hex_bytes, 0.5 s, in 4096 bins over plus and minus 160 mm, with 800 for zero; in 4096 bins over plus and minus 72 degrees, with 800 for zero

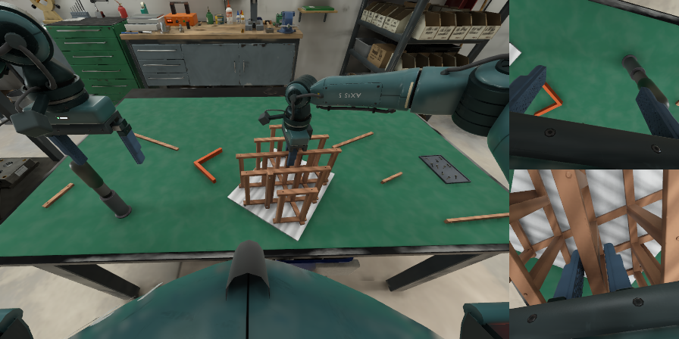R 108 397 426, 0 100 0, -9 0 100, 25. L -299 262 284, 0 100 1, -100 0 -3, 110. Base. Head -1 46. Camera 535, 0 72 69, 100 0 0

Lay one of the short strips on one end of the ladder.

800800800800800800ABA8008008008008008000008008008007F47FC
